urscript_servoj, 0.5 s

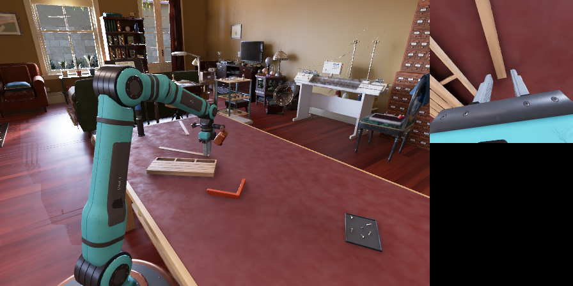R joints 5 12 103 0 64 82, 745 -63 25, 0 0 -100, 100 4 0, 40. Base. Camera -353 -579 578, 85 36 -38, 39 -92 0
servoj([0.0918, 0.2171, 1.8051, -0.0014, 1.1219, 1.4381])
rq_move(163)
set_base([0.000, 0.000, 0.0000])

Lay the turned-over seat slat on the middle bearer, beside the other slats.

servoj([-0.0419, 0.1972, 1.7966, -0.0012, 1.1512, 1.5718])
